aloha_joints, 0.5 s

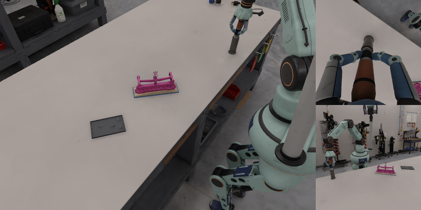R joints 51 39 81 11 50 -147, 369 -461 147, 6 -3 -100, 0 100 -3, 22, tips 0 -25 146, 13 8 144, -14 8 144. Torso joints 253. Base. Camera -22 788 836, 42 -54 -73, -79 -61 -1
[0.886, 0.689, 1.420, 0.193, 0.870, -2.566, 0.16, 0.000, -0.025, 0.146, 0.013, 0.008, 0.144, -0.014, 0.008, 0.144, 0.253, 0.000, 0.000, 0.000]

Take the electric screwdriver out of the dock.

[0.896, 0.645, 1.365, 0.182, 0.992, -2.555, 0.05, 0.000, 0.005, 0.129, -0.015, -0.011, 0.120, 0.014, -0.010, 0.121, 0.253, 0.000, 0.000, 0.000]
